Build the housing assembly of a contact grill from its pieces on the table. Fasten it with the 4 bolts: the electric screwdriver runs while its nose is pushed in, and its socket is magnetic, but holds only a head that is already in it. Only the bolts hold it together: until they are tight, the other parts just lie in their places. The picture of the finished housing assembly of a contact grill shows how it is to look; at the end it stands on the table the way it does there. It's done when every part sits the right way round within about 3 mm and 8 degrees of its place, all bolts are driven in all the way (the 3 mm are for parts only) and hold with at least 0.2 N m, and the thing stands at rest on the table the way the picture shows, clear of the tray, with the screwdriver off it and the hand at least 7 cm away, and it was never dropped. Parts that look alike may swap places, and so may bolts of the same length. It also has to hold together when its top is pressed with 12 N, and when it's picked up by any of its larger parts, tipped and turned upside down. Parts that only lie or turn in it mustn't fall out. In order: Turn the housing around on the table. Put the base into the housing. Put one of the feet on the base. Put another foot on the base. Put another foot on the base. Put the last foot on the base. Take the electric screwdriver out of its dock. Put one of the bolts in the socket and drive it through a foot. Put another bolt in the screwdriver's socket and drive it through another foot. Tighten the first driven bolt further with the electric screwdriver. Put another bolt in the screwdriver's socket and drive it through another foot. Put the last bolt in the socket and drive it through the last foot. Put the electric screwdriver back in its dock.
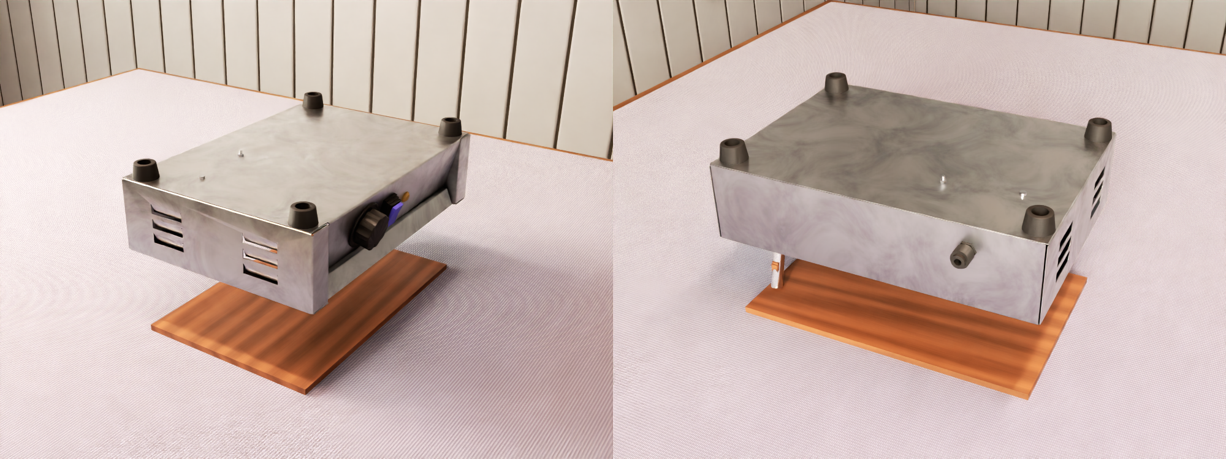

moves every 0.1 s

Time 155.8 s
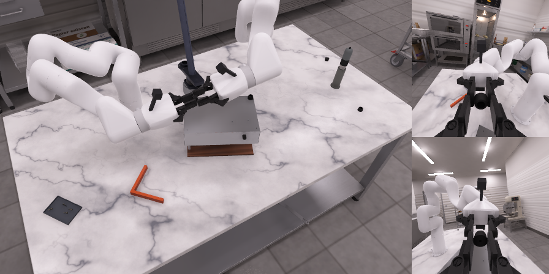C549 R487679447591479535538512408023e352667491 L494678449409522466462485591034e560624567

hold
hold
hold
hold
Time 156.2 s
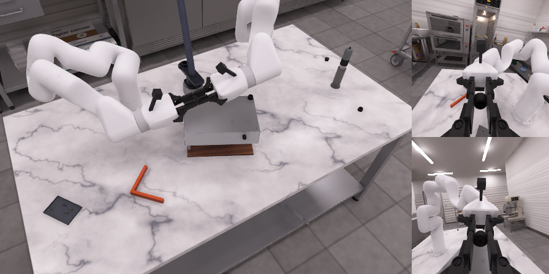C549 R487679447591479535538512408023e352667491 L494678449409522466462485591021e560624567

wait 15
L500500500
hold
hold
hold
hold
hold
hold
hold
hold
hold
hold
hold
hold
R500500500500500500519
hold
